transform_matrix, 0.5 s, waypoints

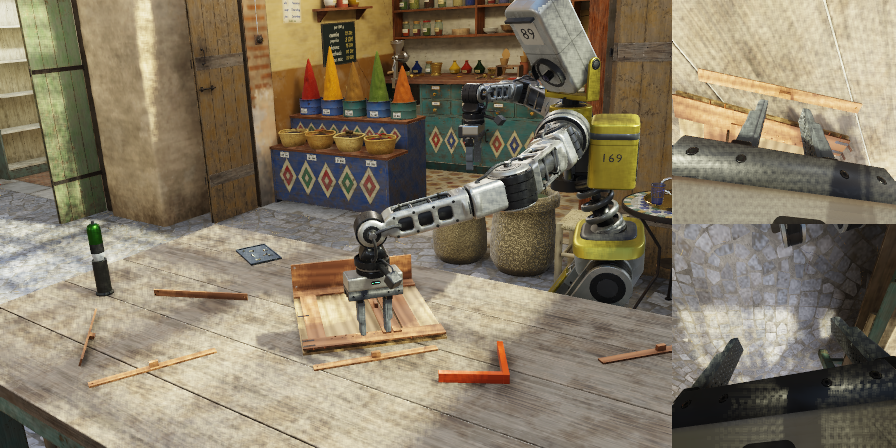R 327 -202 221, -1 1 -100, -1 100 1, 110. L 353 654 73, 0 0 -100, 82 57 0, 40. Base. Camera -72 1771 677, 39 -87 -30, -92 -39 -6
right matrix: -1.000 -0.008 -0.006 0.327 -0.008 1.000 0.011 -0.202 0.006 0.011 -1.000 0.221; gripper: 0.110
left matrix: -0.572 0.820 0.000 0.353 0.820 0.572 -0.003 0.654 -0.002 -0.001 -1.000 0.073; gripper: 0.040
base: 0.000 0.000 0.000

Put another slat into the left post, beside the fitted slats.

left matrix: -0.572 0.821 -0.001 0.350 0.821 0.572 0.001 0.658 0.001 0.000 -1.000 0.065
